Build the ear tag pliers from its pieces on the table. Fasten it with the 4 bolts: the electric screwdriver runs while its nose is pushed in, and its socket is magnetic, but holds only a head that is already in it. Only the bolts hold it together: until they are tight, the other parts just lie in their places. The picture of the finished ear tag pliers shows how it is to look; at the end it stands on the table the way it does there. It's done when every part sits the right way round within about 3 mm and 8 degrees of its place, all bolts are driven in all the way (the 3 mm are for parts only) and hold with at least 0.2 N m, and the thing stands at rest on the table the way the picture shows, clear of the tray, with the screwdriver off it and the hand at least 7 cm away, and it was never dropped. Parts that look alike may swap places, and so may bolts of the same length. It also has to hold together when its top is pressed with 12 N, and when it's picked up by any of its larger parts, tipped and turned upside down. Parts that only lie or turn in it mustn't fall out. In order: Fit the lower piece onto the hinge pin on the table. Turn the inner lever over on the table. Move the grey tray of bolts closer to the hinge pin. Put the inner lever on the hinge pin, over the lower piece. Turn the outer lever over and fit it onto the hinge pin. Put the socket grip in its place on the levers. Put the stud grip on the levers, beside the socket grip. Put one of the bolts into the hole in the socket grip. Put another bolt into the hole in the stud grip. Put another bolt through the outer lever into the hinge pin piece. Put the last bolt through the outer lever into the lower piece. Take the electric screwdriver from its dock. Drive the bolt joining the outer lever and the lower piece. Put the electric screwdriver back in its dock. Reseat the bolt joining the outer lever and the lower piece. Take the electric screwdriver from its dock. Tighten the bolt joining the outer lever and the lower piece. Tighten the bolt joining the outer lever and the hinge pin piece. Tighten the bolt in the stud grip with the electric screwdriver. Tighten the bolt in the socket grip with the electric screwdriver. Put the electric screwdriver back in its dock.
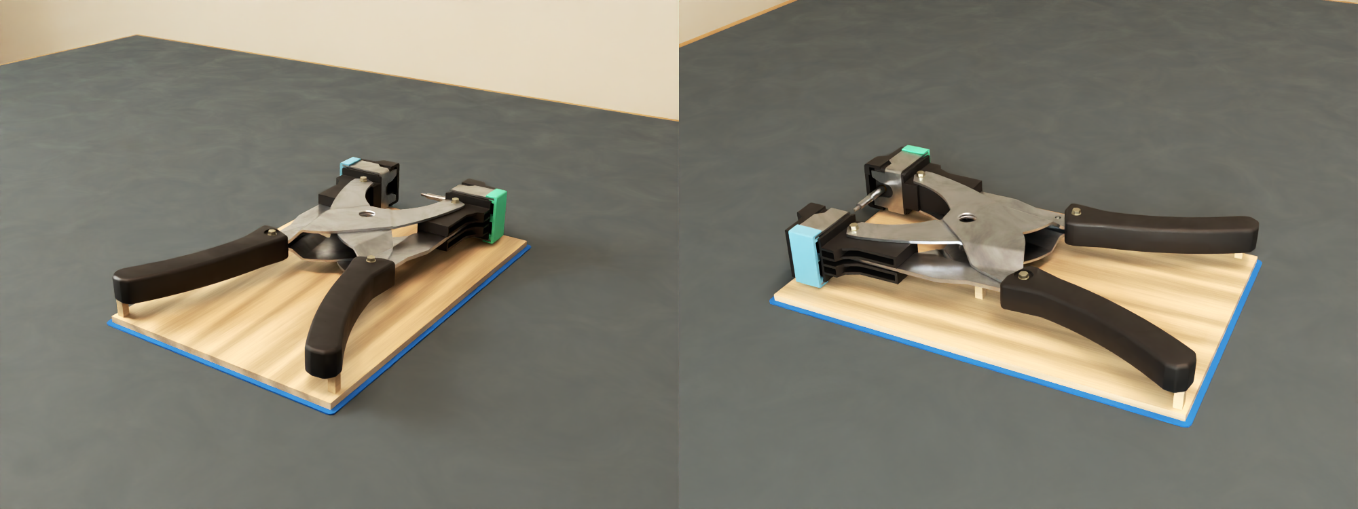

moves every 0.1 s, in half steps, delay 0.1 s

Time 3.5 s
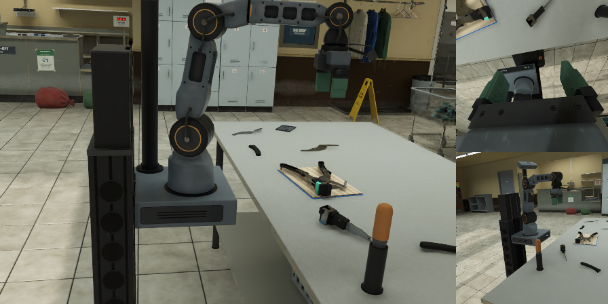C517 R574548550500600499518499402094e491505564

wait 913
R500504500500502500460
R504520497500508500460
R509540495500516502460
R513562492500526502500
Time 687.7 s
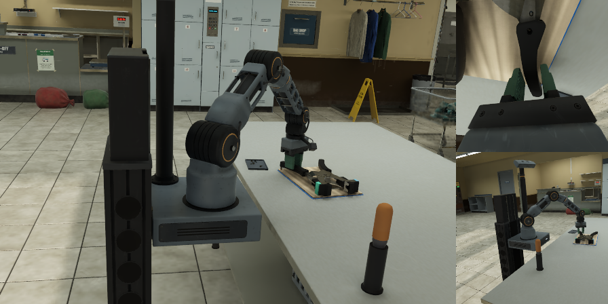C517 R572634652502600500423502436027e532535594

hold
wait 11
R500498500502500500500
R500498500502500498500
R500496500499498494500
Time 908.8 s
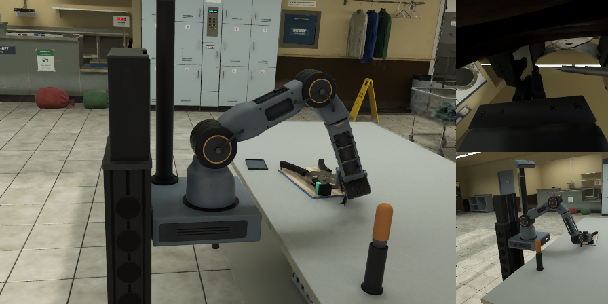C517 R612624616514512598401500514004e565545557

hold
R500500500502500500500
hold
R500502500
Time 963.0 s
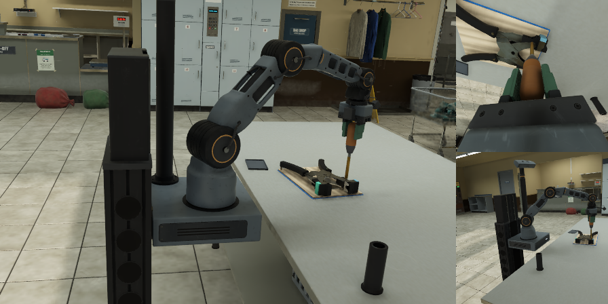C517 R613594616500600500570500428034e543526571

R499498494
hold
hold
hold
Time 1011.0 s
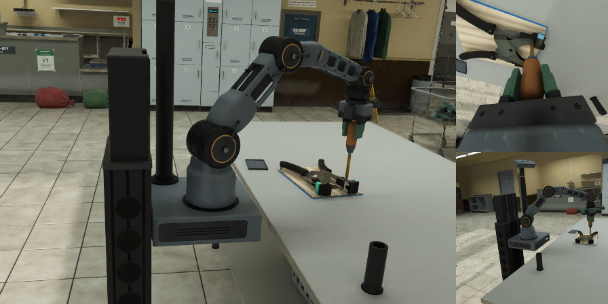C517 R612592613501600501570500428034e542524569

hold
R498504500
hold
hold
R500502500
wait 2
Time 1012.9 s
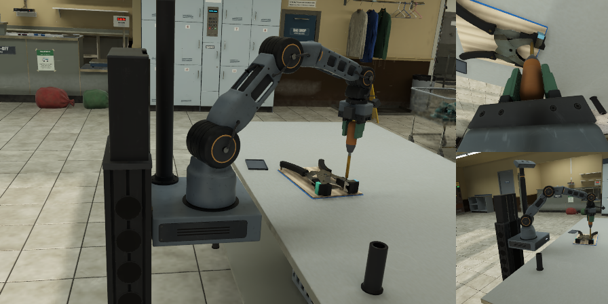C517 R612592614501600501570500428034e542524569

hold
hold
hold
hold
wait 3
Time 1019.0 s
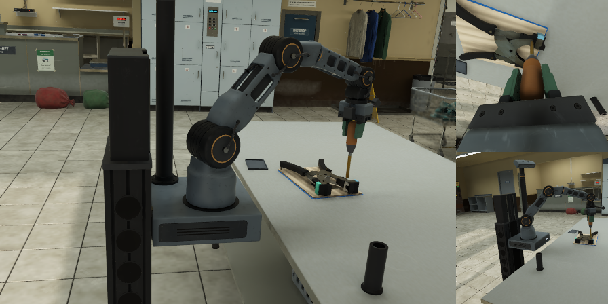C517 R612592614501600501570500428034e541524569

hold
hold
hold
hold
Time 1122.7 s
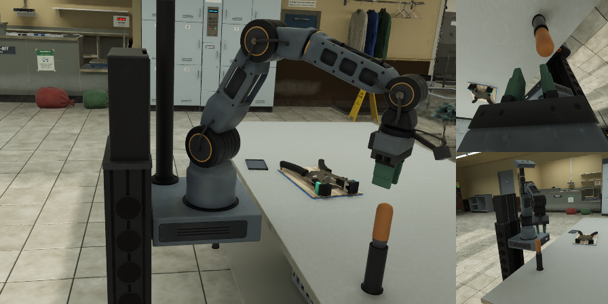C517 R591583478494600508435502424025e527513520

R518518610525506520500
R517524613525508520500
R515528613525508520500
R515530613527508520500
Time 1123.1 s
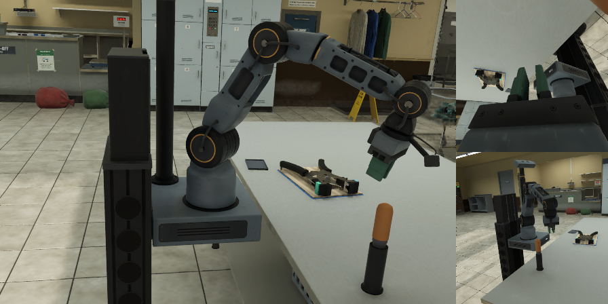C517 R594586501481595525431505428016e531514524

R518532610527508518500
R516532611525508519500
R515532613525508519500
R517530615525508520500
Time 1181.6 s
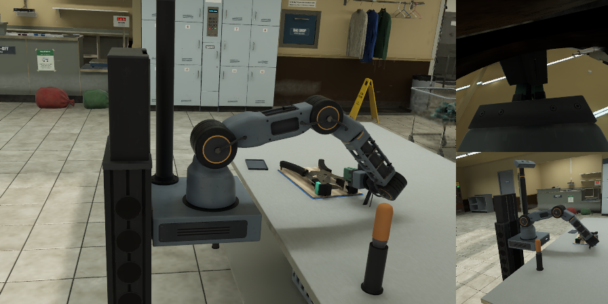C517 R612625615455513588411500455004e572563557

R502496500500538502500
R502496500500538500500
R502494500500538500500
R502494500500534500500
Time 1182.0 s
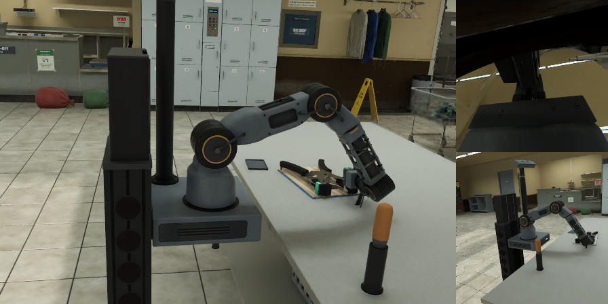C517 R612625616481513597402500481004e569554556

R502494500502506500500
R500494500502478502500
R500494500502464502500
R500494500504462499500
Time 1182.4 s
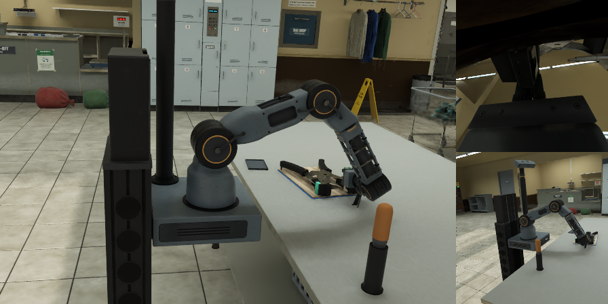C517 R612625616484514598401499484005e568552556

R500496500504462499500
R500496500504460499500
R498496500504460499500
R498496498502466500500
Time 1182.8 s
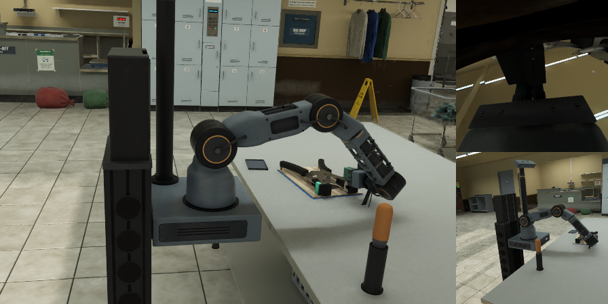C517 R612624616458513590410499457004e571561557

R498496498502492500500
R500496498502520500500
R500496498500536502500
R502498498500538502500
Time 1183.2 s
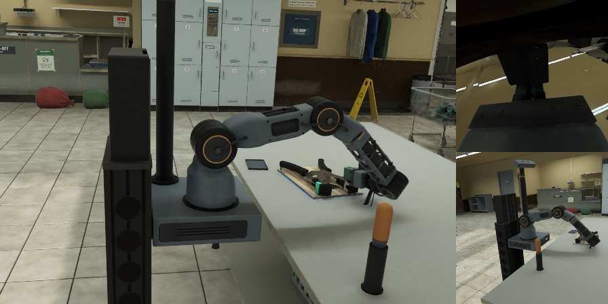C517 R612624616455513588411500455004e572564558

R502498498500538502500
R501498496500538500500
R501496496500538500500
R499498496500534500500
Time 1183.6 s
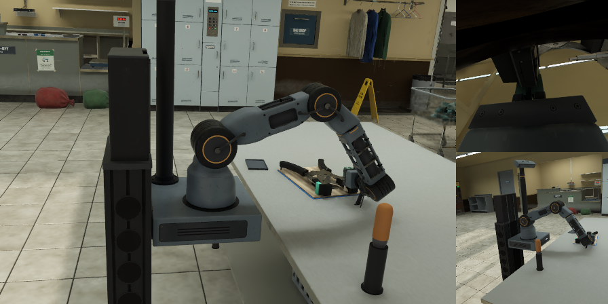C517 R612624616478513597403500477004e569554556

R500498498500508502500
R498496498500478502500
R498498498500462500500
R500496498502462500500
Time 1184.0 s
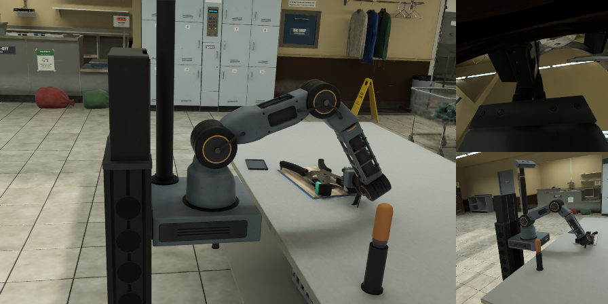C517 R612624616484513598401500484005e568551556

R500498498502462500500
R500498498502464500500
R500498498502478500500
R500496498502492500500
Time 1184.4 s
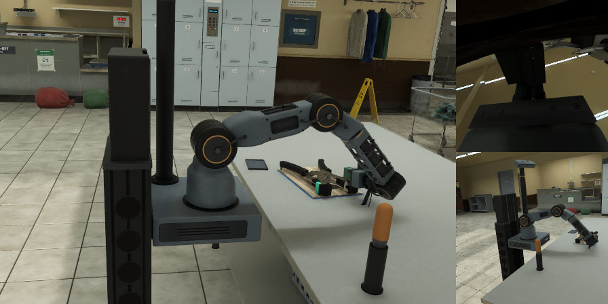C517 R612624616458514590409500458004e571561557

hold
hold
hold
hold
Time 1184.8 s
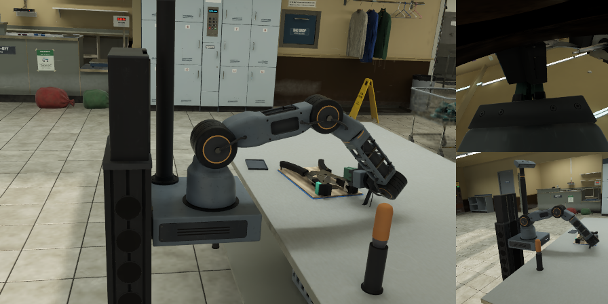C517 R612624616455514588411500455005e572562558

hold
hold
hold
hold
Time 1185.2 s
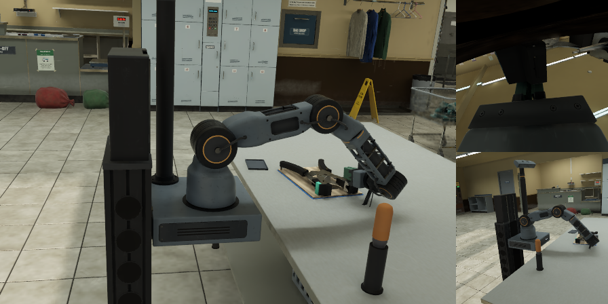C517 R612624616455514588411500454005e572562558

hold
hold
hold
hold
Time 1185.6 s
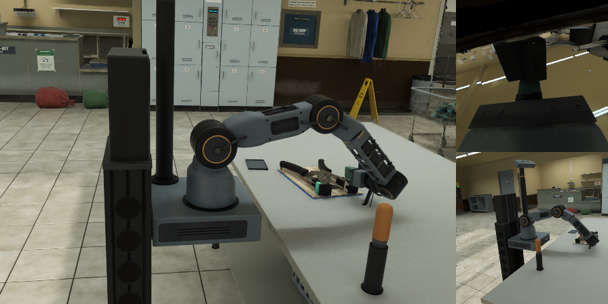C517 R612624615455513588411500455000e572562557

hold
hold
hold
hold
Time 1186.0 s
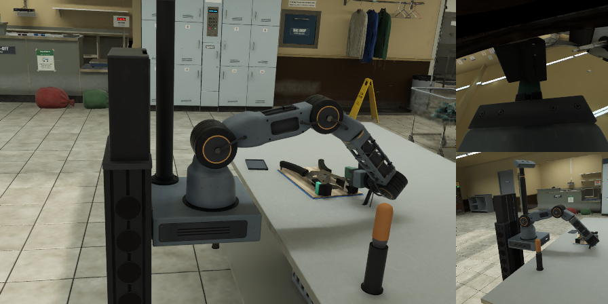C517 R612624615455513588411500455000e572562557

hold
hold
hold
hold
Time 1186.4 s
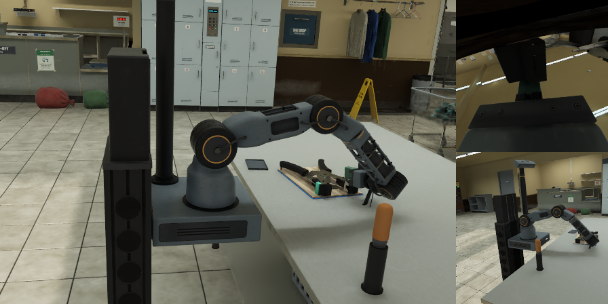C517 R612624615455513588411500455000e572562557

hold
hold
hold
hold
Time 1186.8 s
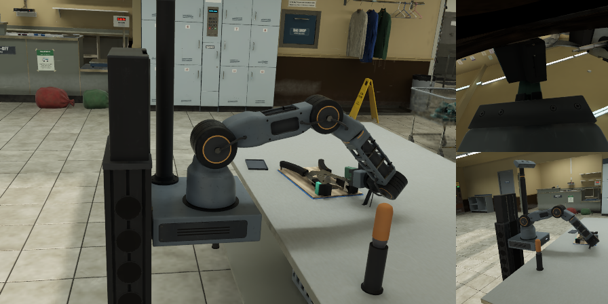C517 R612624615455513588411500455000e572562557

hold
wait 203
R500500500500500500518
hold
hold
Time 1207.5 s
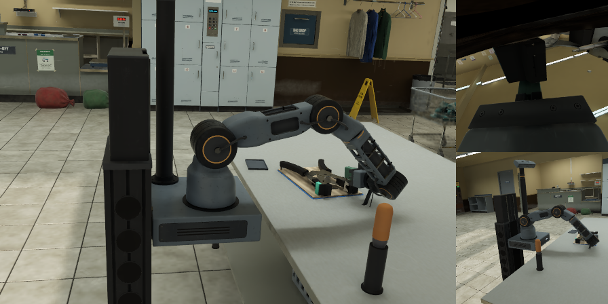C517 R612624615455513588411500455000e572562557

hold
hold
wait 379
R500498500498500498500
R500496500493500497500
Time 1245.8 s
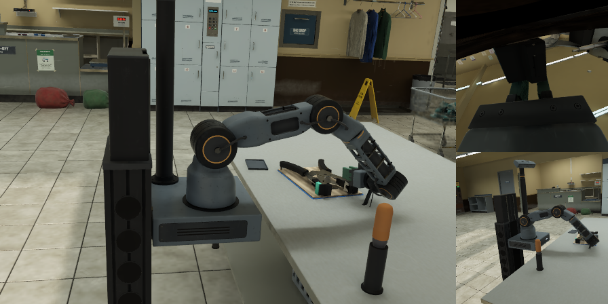C517 R612624615455513588411500455018e572562557

R500496502485504494500
R499500504476506491500
R497502507470506488500
R497506507466508487500
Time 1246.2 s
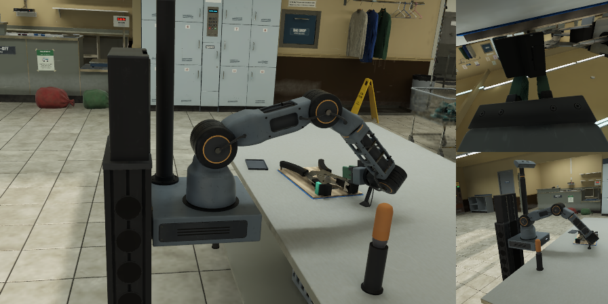C517 R612623616457521588410500456018e570557558

R499506504466508487500
R500504502466508487500
R501504504464508487500
R499504504463508485500
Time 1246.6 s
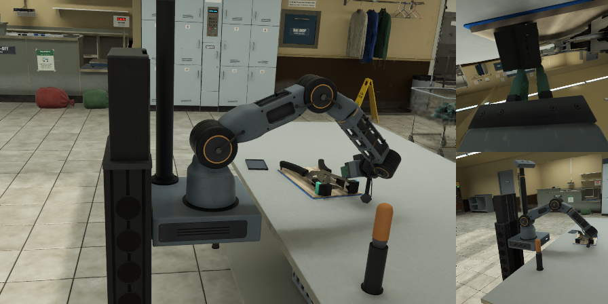C517 R611625617466548581408498462018e565547559

R499504504465508485500
R498504502468508487500
R498502502472506490500
R498500502479504493500
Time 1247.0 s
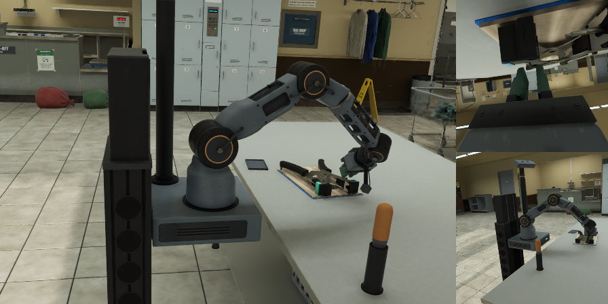C517 R611626617476569568405499468018e560539562

R500500500487502496500
hold
hold
hold
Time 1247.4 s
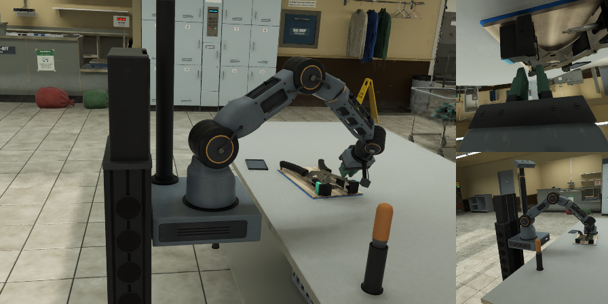C517 R611626618480577561405500470018e557537563

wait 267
R500502500500500500493
R500504500
R500506500
R500506500
R500506500
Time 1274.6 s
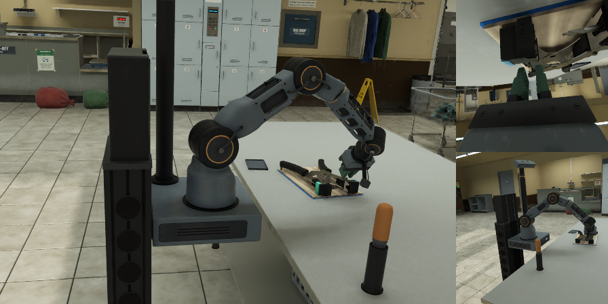C517 R611626618480577561405499470012e558537563

R500506500
R500506500
R500504500
R500504500
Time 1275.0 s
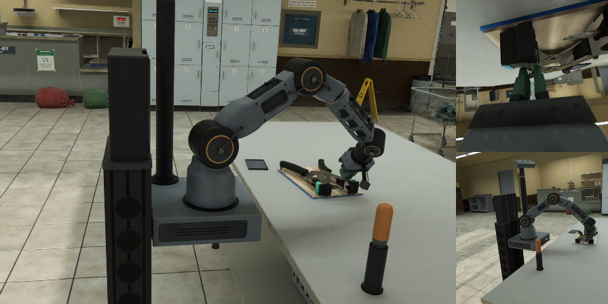C517 R611628618480577561405499470011e558538564

hold
R500504502
R500506502
hold
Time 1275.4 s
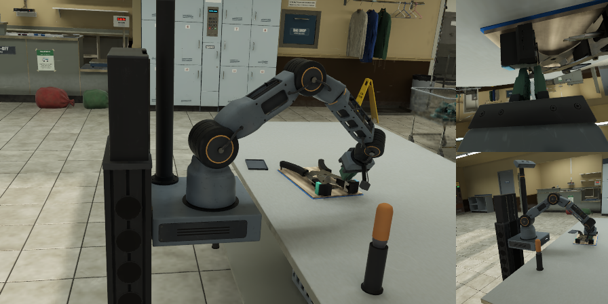C517 R611628618480577561405499470011e558538564

hold
hold
hold
hold
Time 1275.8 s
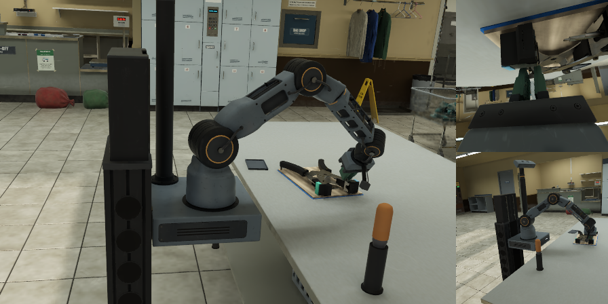C517 R611628618480577561405499470011e558538564

hold
hold
hold
hold
R500504502
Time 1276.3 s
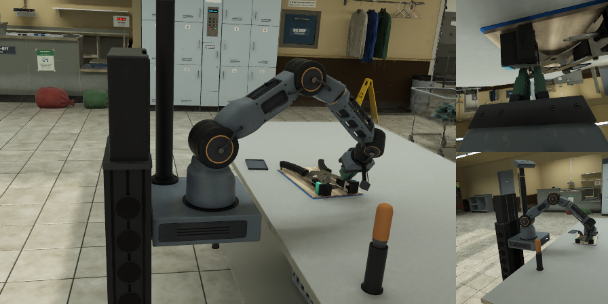C517 R611628618480577561405499470011e558538564

R500500502
R500498502500502500489
hold
hold
R500500500
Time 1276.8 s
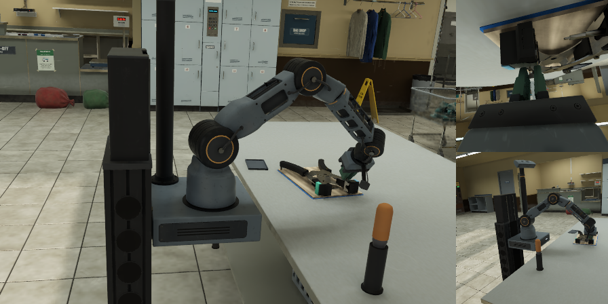C517 R611628618481577561404499471011e558538564

hold
hold
hold
hold
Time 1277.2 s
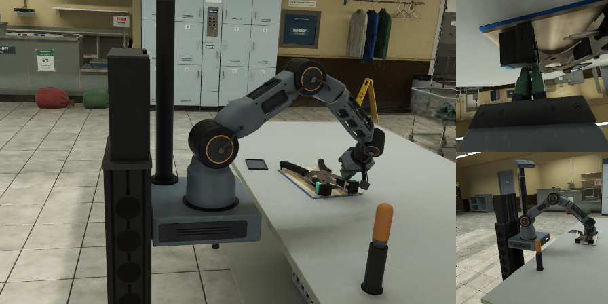C517 R611628618481577561404499471006e558538564

hold
hold
hold
hold
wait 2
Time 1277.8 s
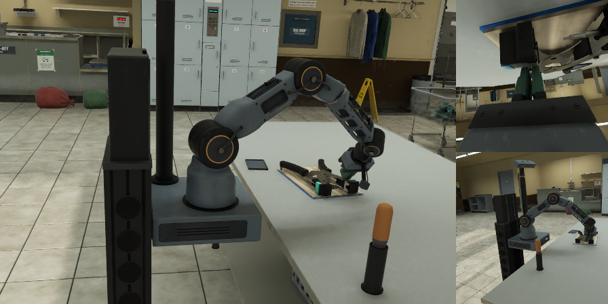C517 R611628618481577561404499471006e558538564

hold
R502500500502514500500
R504500499502530500500
R506500499500538500500
R506498499498540500500
